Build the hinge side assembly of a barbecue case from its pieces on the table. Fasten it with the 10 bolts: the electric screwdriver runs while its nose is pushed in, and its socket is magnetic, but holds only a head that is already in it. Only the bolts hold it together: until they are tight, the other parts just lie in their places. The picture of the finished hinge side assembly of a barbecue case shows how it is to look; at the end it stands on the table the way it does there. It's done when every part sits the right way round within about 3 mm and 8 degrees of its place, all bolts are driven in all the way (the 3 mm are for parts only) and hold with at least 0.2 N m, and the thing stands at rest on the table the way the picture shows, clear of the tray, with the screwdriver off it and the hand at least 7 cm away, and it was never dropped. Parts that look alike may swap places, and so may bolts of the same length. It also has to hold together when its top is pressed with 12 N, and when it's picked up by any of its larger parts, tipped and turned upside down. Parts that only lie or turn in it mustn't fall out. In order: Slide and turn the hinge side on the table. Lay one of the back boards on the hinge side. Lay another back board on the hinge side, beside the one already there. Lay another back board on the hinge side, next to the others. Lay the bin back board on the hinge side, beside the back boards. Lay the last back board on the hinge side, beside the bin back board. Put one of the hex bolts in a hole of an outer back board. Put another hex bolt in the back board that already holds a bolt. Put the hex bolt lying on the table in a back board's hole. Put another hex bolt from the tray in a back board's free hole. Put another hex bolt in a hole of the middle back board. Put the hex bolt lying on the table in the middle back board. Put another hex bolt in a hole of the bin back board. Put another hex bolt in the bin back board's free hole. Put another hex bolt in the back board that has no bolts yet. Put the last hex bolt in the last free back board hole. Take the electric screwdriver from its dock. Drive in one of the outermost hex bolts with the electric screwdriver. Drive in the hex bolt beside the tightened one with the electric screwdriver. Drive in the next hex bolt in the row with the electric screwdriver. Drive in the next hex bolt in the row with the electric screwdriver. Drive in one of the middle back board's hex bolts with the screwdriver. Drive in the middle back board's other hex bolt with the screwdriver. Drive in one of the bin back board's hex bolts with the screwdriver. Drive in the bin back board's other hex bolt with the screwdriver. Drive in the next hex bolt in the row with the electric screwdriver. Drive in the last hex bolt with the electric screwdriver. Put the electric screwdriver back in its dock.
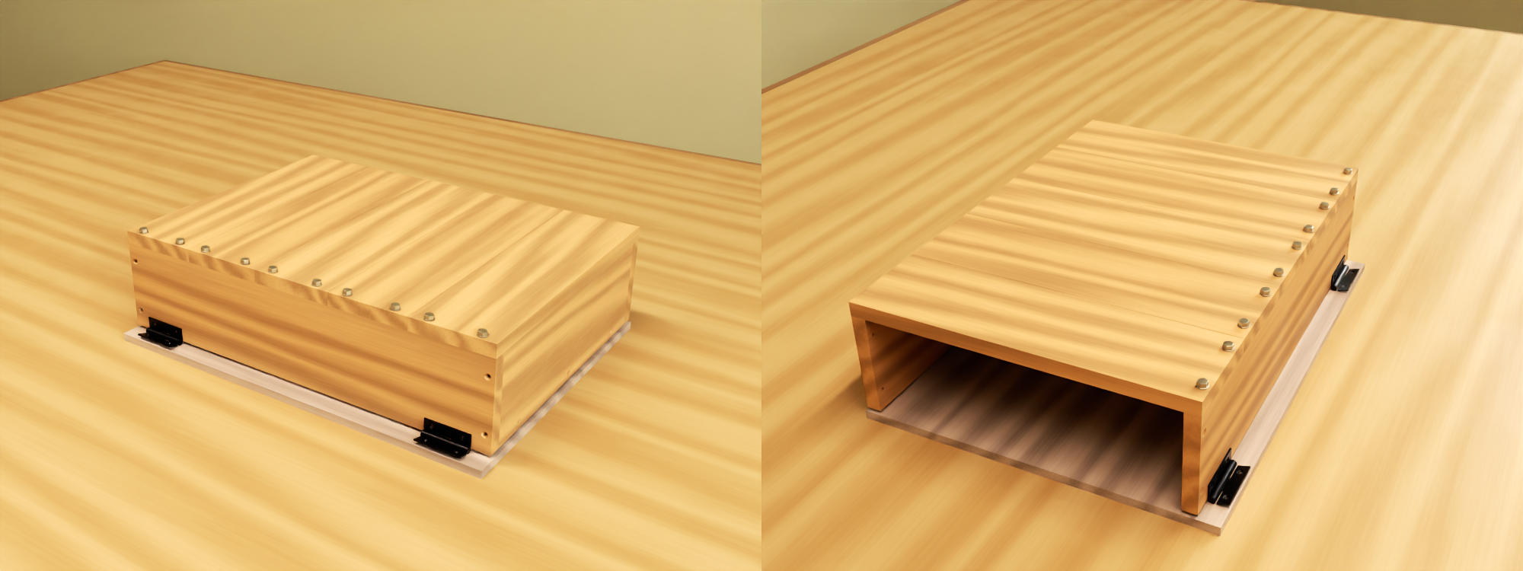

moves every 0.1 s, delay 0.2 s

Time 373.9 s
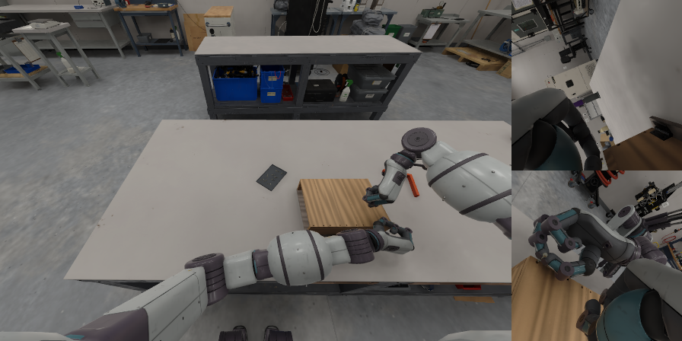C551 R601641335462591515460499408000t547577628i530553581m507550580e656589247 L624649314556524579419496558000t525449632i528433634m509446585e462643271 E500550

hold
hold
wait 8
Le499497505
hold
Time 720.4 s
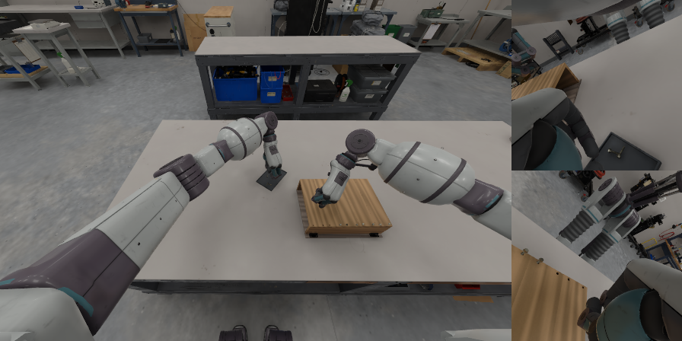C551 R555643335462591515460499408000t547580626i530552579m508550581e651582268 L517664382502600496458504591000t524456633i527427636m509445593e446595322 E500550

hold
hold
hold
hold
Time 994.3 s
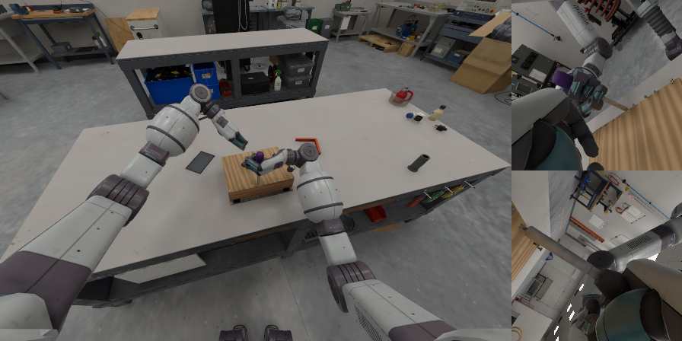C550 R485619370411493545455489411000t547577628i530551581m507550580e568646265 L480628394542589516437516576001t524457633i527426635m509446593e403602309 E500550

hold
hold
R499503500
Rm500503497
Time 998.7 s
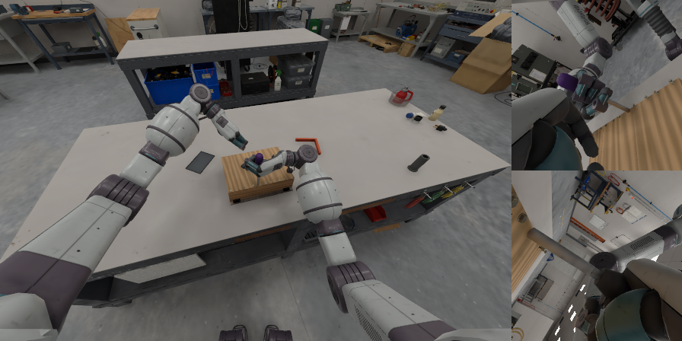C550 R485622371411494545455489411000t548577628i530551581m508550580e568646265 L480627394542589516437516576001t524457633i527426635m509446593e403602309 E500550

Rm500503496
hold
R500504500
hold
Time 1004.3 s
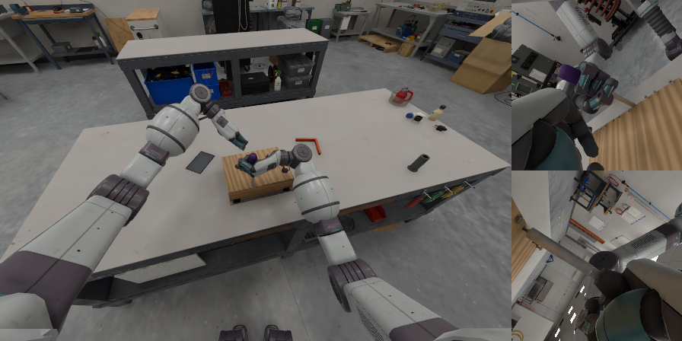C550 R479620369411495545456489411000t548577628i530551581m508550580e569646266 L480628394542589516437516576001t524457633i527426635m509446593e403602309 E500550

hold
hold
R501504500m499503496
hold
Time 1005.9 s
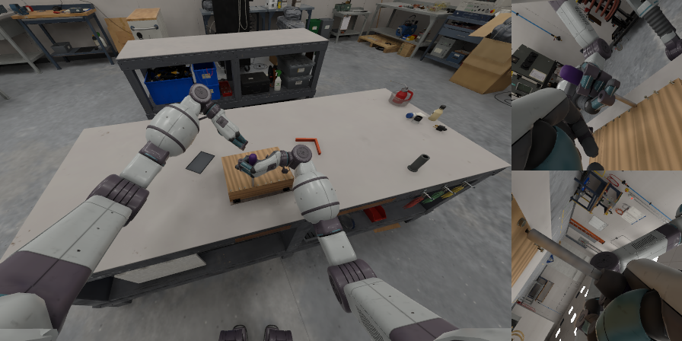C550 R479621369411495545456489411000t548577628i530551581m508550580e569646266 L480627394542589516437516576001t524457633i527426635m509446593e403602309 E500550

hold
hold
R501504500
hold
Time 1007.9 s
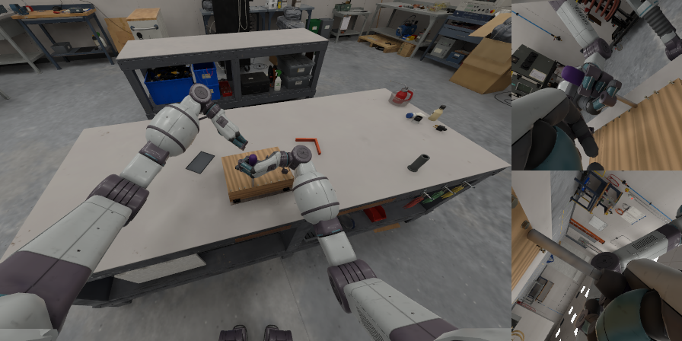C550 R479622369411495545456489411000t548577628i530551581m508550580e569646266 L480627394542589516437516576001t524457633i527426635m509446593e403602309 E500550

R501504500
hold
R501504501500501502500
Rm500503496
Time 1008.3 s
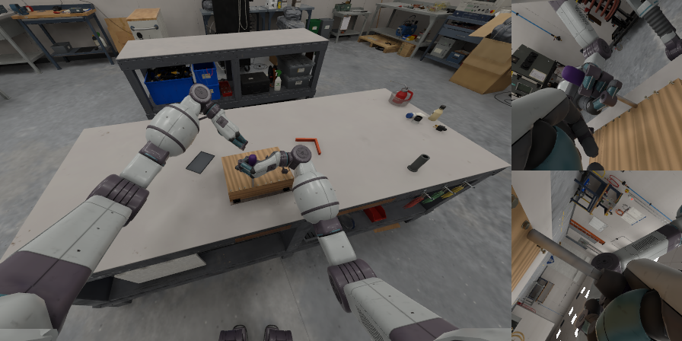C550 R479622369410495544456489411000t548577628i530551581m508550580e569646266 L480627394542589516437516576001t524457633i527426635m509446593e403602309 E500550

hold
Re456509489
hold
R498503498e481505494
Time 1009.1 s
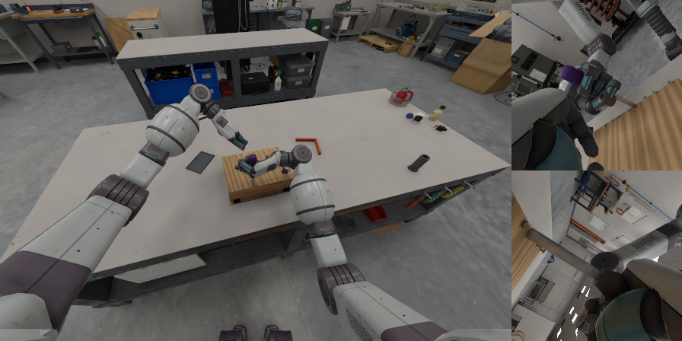C551 R479621369411495545456489411000t548577628i530551581m508550580e562647264 L480627394542589516437516576001t524457633i527426635m509446593e403602309 E500550

R498490498e513498502
R490487496m499503497e511497503
R483490494
R479494493e498500499
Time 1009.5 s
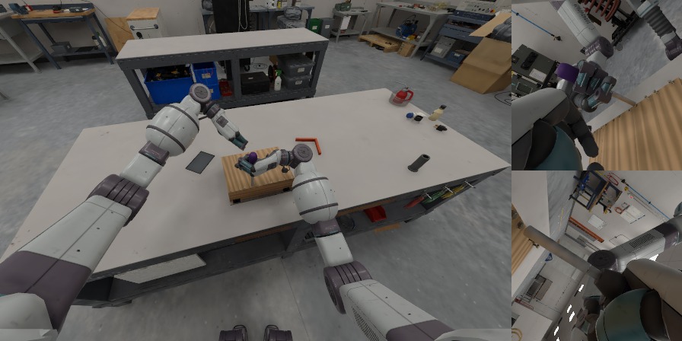C551 R477618368411494545456489411000t548577628i530551581m508550580e567646265 L480627394542589516437516576001t524457633i527426635m509446593e403602309 E500550

R480499493500500499500e501500500
R488501496m500503496
hold
R501499500500500500500
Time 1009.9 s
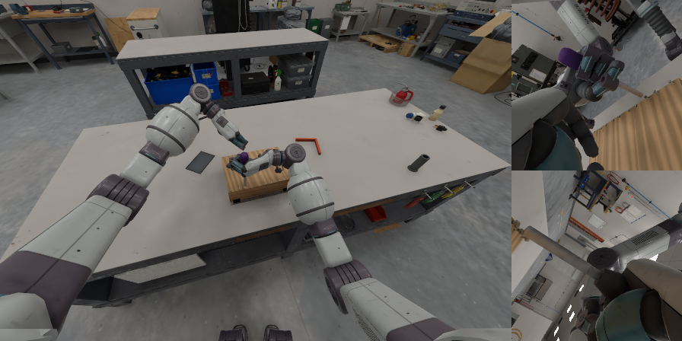C551 R470616366411494545456489411000t548577628i530551581m507550580e567646265 L481627394542589516437516576001t524457633i527426635m509446593e403602309 E500550

R501500500i500508492
hold
hold
hold
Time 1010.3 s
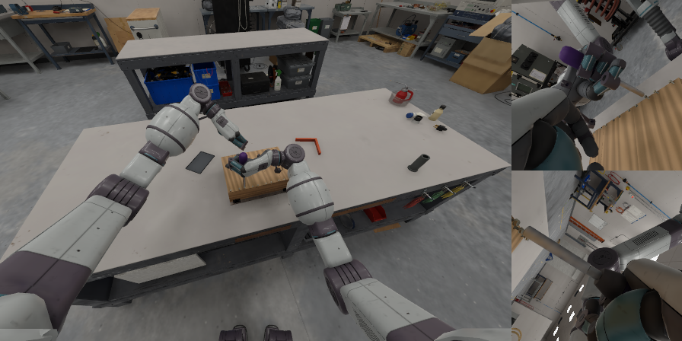C551 R470616366411493545456489411000t547577628i529551581m508550580e566646265 L480627394542589516437516576001t524457633i527426635m509446593e403602309 E500550

Rm501503496
hold
Ri502507492
hold
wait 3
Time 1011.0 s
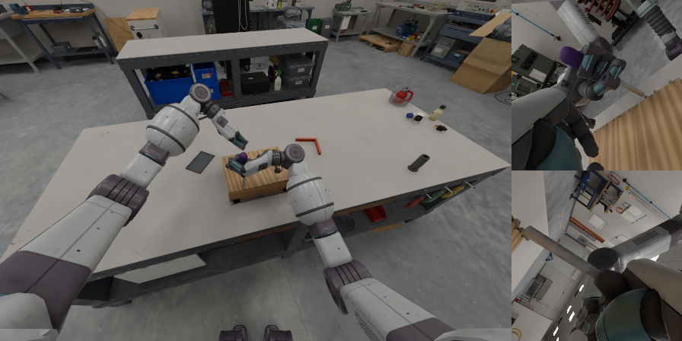C551 R470616366411493545456489411000t548577628i530551581m508550580e566646265 L480627394542589516437516576001t524457633i527426635m509446593e403602309 E500550

hold
R500502499
R501504499m499503496
R501505499
R501505500
R500505500
R499505501
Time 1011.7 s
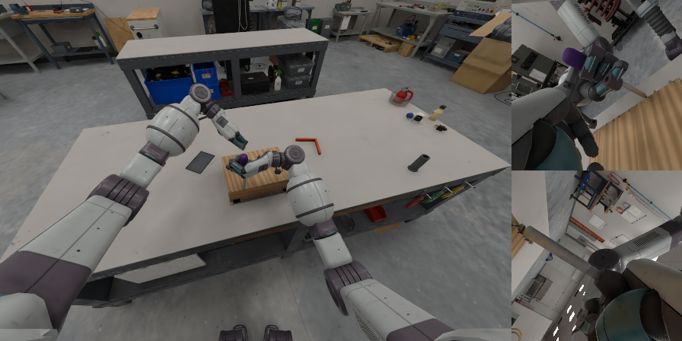C551 R471618366411493545456489411000t548577628i530551581m507550580e566647264 L480627394542589516437516576001t524457633i527426635m509446593e403602309 E500550

R499507501
hold
R500503500
R500502500m501503496
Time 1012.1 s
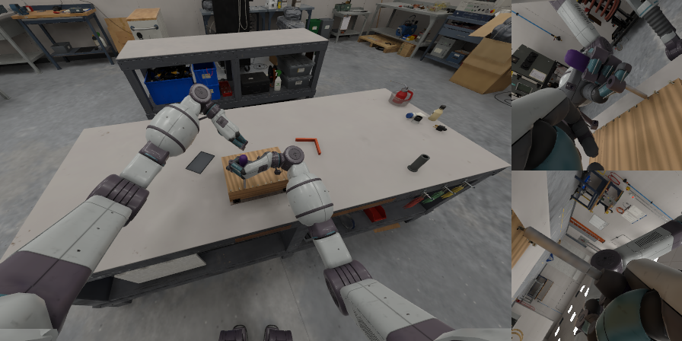C550 R470620366411494545456489411000t548577628i530551581m507550580e566647265 L480628394542589516437516576001t524457633i527426635m509446593e403602309 E500550

R499504500
hold
R499504500
hold
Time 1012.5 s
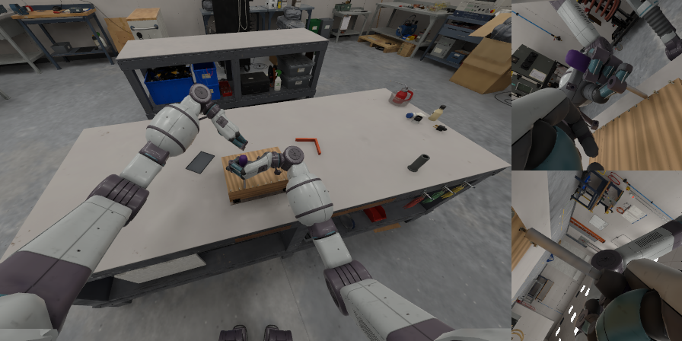C550 R470620366411495545456489411000t548577628i530551581m508550580e566647265 L480627394542589516437516576001t524457633i527426635m509446593e403602309 E500550

R500504500
R500504500
Ri501507492
R500504500
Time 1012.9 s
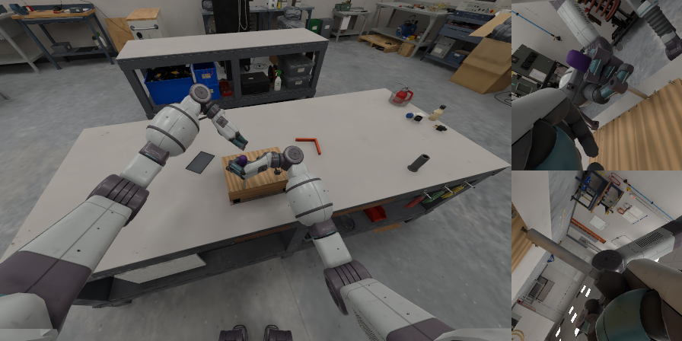C550 R470620366411495545456490411000t548577628i530551581m508550580e566647265 L480628394542589516437516576001t524457633i527426635m509446593e403602309 E500550

hold
R500504499m500503497
R500504499
hold
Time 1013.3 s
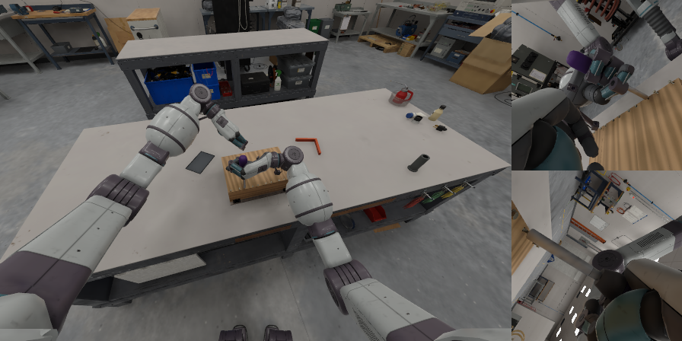C550 R470621366411495545456490411000t547577628i530551581m508550580e566647265 L480627394542589516437516576001t524457633i527426635m509446593e403602309 E500550

R500504500
R500504500
hold
R500505500
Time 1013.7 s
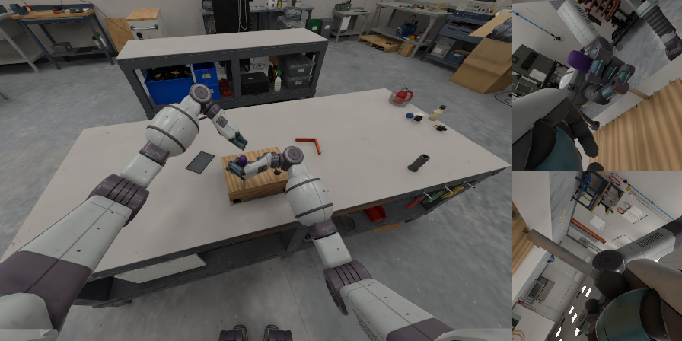C550 R470621366411495545456490411000t547577628i530551581m508550580e566647265 L480627394542589516437516576001t524457633i527426635m509446593e403602309 E500550

hold
Rm500502496
hold
hold
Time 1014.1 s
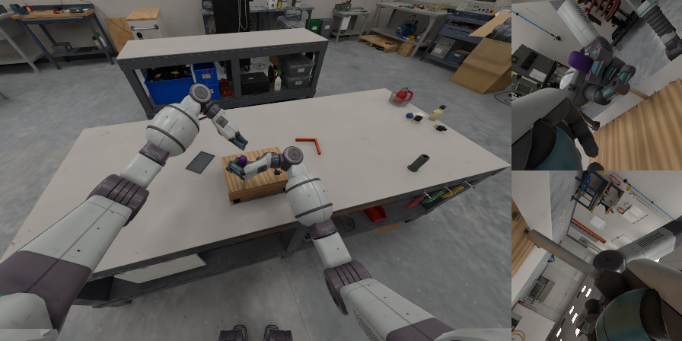C550 R470621366411495545456489411000t547577628i530551581m508550580e566647265 L480627394542589516437516576001t524457633i527426635m509446593e403602309 E500550

hold
R501504499
hold
hold
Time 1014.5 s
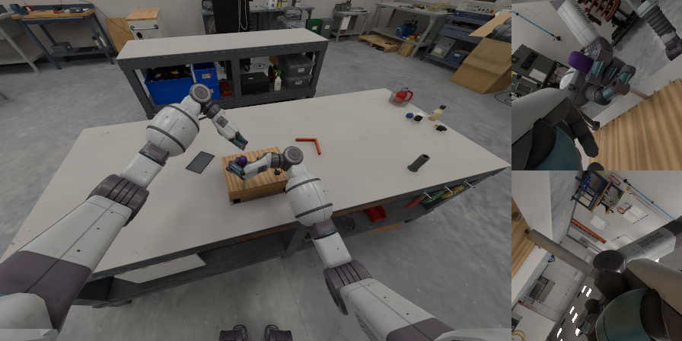C550 R470621366411495545456489411000t547577628i530551581m508550580e566647265 L480627394542589516437516576001t524457633i527426635m509446593e403602309 E500550

R500505500
hold
hold
hold
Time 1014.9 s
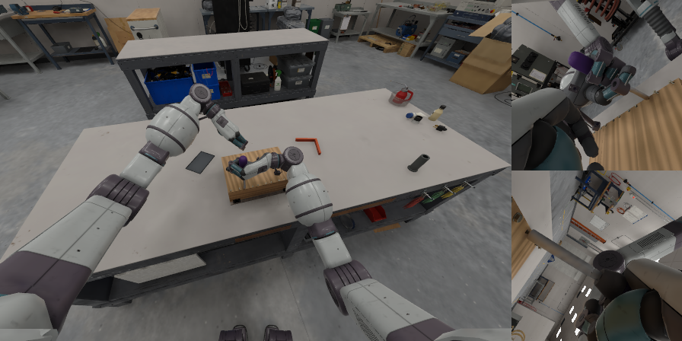C550 R470621366411495545456489411000t547577628i530551581m508550580e566647265 L480627394542589516437516576001t524457633i527426635m509446593e403602309 E500550

hold
hold
hold
hold
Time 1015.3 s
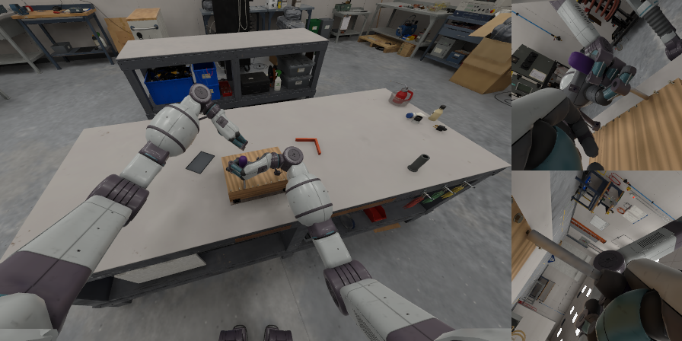C550 R470622366411495545456489411000t547577628i530551581m508550580e566647265 L480627394542589516437516576001t524457633i527426635m509446593e403602309 E500550

hold
R500504499
R500505499
Rm500503497
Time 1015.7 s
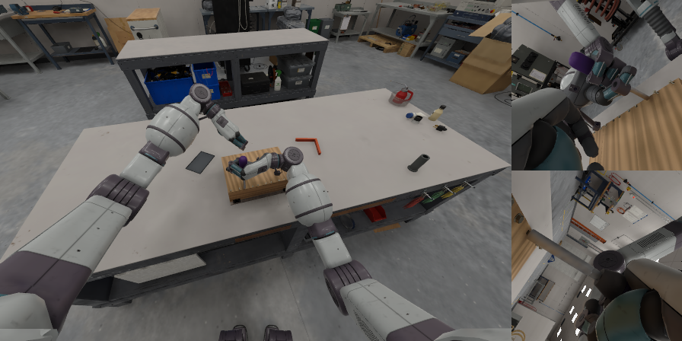C550 R470622366411495545456489411000t547577628i530551581m508550580e566647265 L480627394542589516437516576001t524457633i527426635m509446593e403602309 E500550

hold
hold
hold
hold
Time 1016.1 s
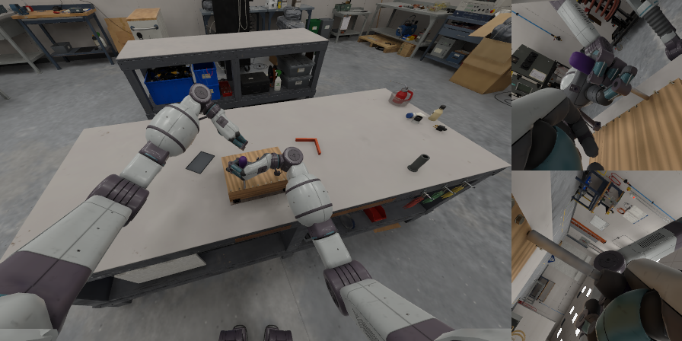C550 R470622366411495545456490411000t547577628i530551581m507550580e566647265 L480627394542589516437516576001t524457633i527426635m509446593e403602309 E500550

hold
R501505500
hold
R500504500
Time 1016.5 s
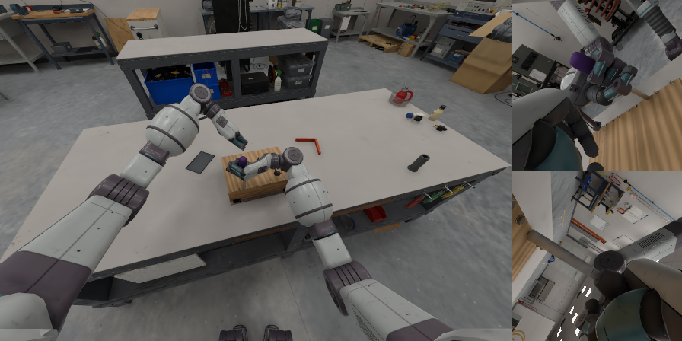C550 R470622366411495545456490411000t547577628i530551581m507550580e566647265 L480627394542589516437516576001t524457633i527426635m509446593e403602309 E500550

hold
R500504500
hold
Rm500502496
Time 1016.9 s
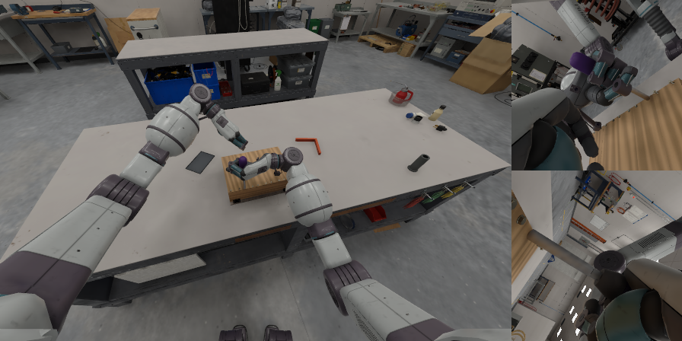C550 R470622366411495545456489411000t547577628i530551581m507550580e566647265 L480627394542589516437516576001t524457633i527426635m509446593e403602309 E500550

hold
hold
Re460509487
hold
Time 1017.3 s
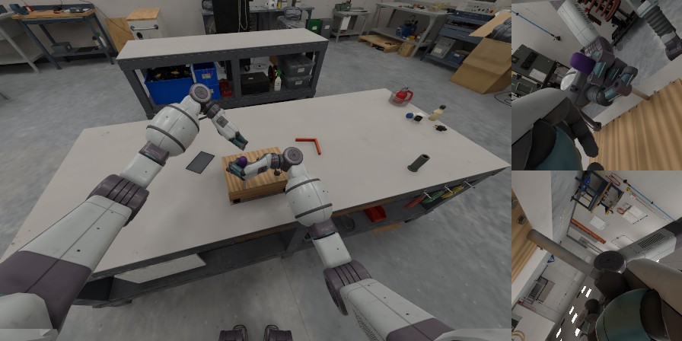C550 R470622366411495545456489411000t547577628i530551581m507550580e566647265 L480627394542589516437516576001t524457633i527426635m509446593e403602309 E500550

hold
R501502500e507500499
R502501499m501503496e511499499
R502499499e513499500
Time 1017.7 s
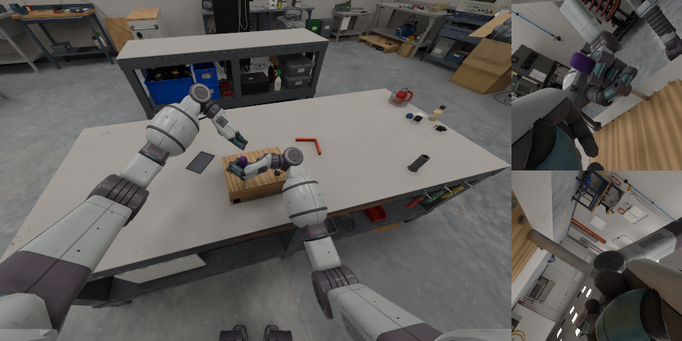C550 R470622366411495545456490411000t547577628i530551581m507550580e558648263 L481627394542589516437516576001t524457633i527426635m509446593e403602309 E500550

R501497499e512499501
R500495499e512498501
R498492499e514496503
R494487498e512496505
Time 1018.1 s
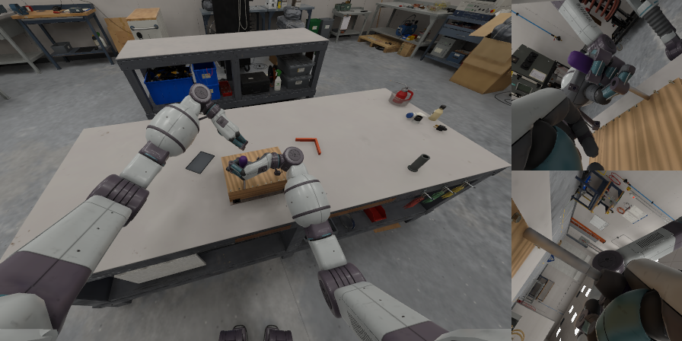C551 R470621366411494545456490411000t548577628i530551581m508550580e563647263 L481627393542589516437516576001t524457633i527426635m509446593e403602309 E500550

R489489496
R484495495
R485498496499500499500m500503497
hold
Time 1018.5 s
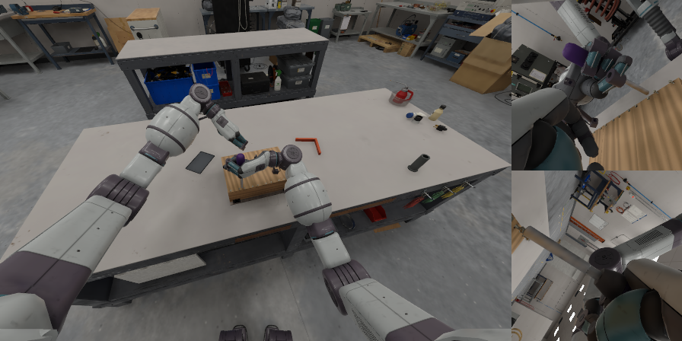C551 R466617365411493545456490411000t548577628i530551581m508550580e564647265 L480627393542589516437516576001t524457633i527426635m509446593e403602309 E500550

R499500500m499503497
hold
hold
Rm500503496
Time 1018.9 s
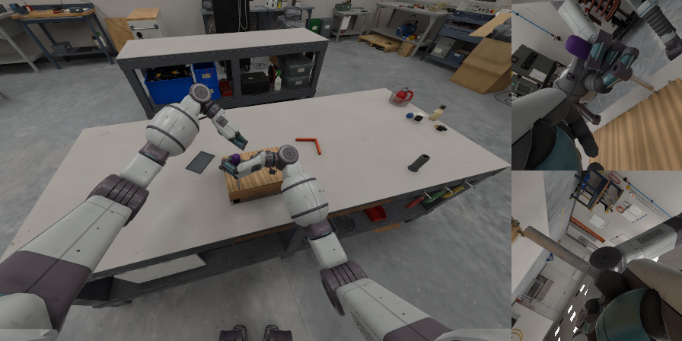C551 R464617364411494545456489411000t548577628i530551581m507550580e563647265 L480627394542589516437516576001t524457633i527426635m509446593e403602309 E500550

hold
hold
hold
hold
hold
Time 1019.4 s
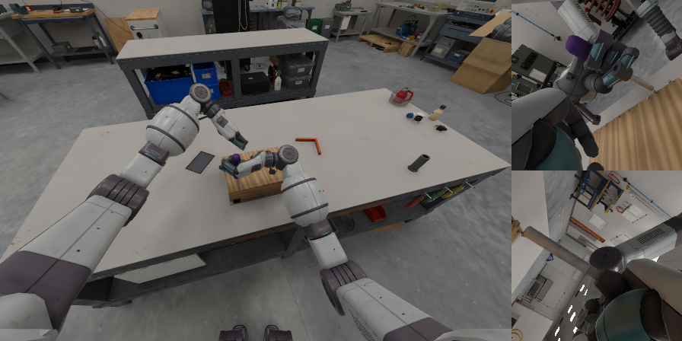C551 R464617364411494545456489411000t548577628i530551581m507550580e563647265 L480627394542589516437516576001t524457633i527426635m509446593e403602309 E500550

hold
hold
hold
R500501500
R501503500
R501504500
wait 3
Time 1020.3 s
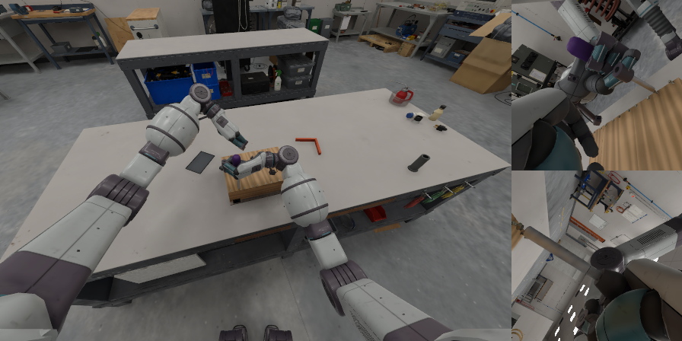C551 R464618364411494545456489411000t548577628i530551581m507550580e563647265 L480627394542589516437516576001t524457633i527426635m509446593e403602309 E500550

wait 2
R500501500
R500503500
R500505500
R500505500
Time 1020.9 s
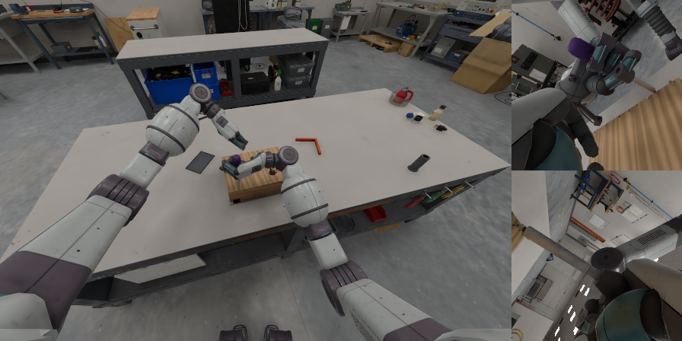C551 R464618364411494545456489411000t548577628i530551581m507550580e563647264 L480627394542589516437516576001t524457633i527426635m509446593e403602309 E500550

R500506500
Rm501503496
R500504501
R499504501
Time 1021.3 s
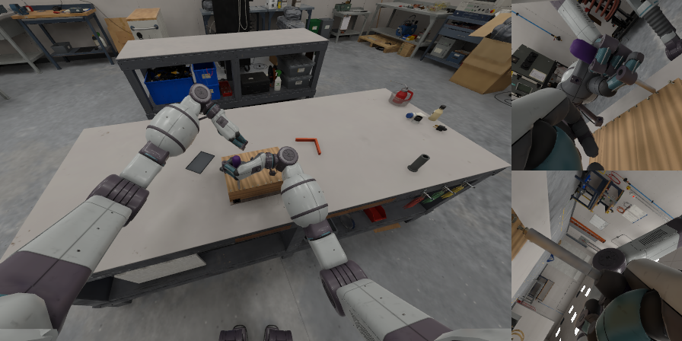C550 R464620365411495545456489411000t547577628i530551581m508550580e564647265 L480627394542589516437516576001t524457633i527426635m509446593e403602309 E500550

hold
R499504500
hold
R500504500m500503496
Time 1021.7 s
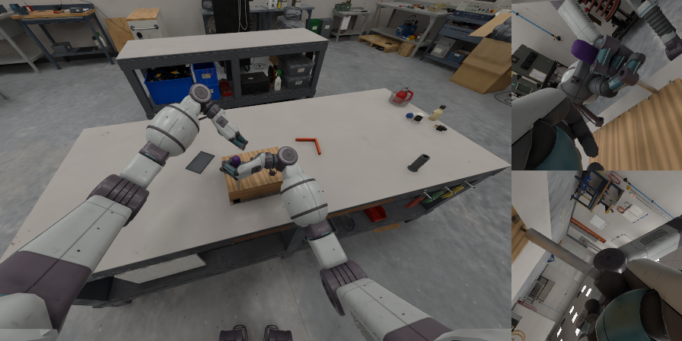C550 R464620365411495545456489411000t548577628i530551581m508550580e563647265 L480627394542589516437516576001t524457633i527426635m509446593e403602309 E500550

R500504500
hold
R500505500
hold
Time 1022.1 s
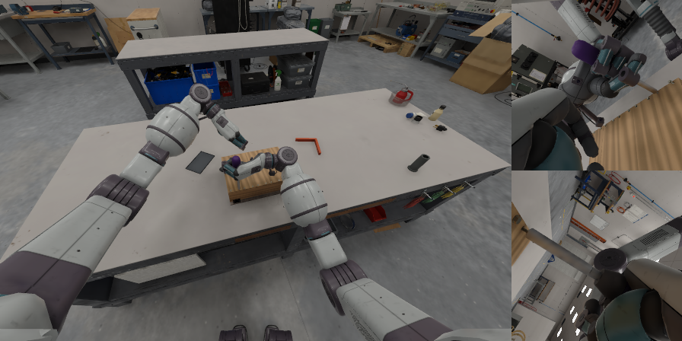C550 R464620365411496545456489411000t548577628i530551581m508550580e563647265 L480627394542589516437516576001t524457633i527426635m509446593e403602309 E500550

hold
Rm499503496
R500504500
hold
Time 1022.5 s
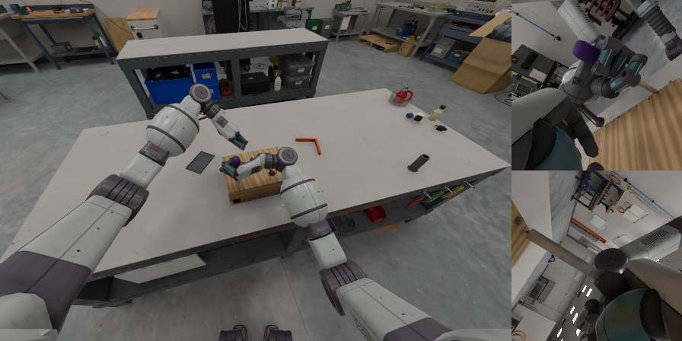C550 R464621365411496545455489411000t548577628i530551581m508550580e563647265 L480627394542589516437516576001t524457633i527426635m509446593e403602309 E500550

R500505500
hold
hold
Rm501504496
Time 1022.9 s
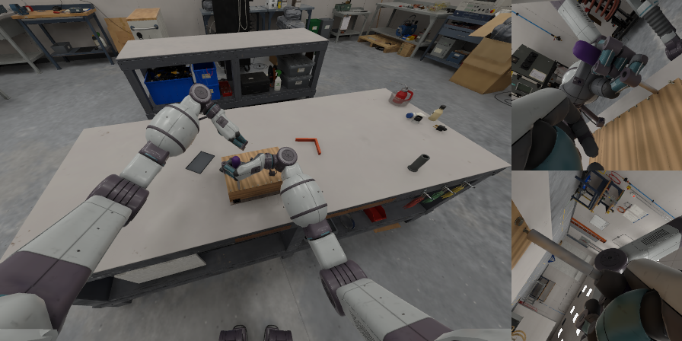C550 R464621365411496545455489411000t547577628i530551581m507550580e563647265 L480627394542589516437516576001t524457633i527426635m509446593e403602309 E500550

hold
R500505500
hold
hold
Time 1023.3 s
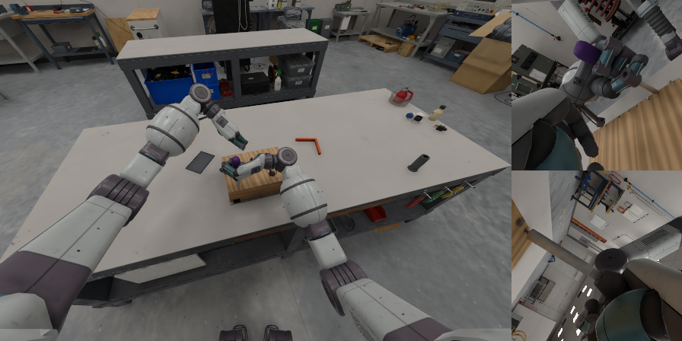C550 R464621365411496545455489411000t547577628i530551581m508550580e563647265 L480627394542589516437516576001t524457633i527426635m509446593e403602309 E500550

hold
hold
R501505500
hold
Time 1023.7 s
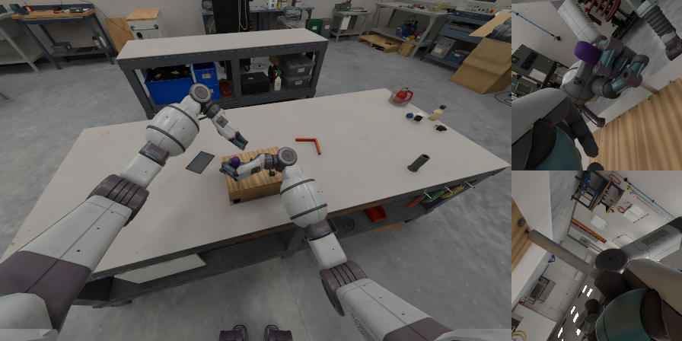C550 R464621365411496545455489411000t547577628i530551581m508550580e563647265 L480627394542589516437516576001t524457633i527426635m509446593e403602309 E500550

hold
hold
hold
R500505500m500503495
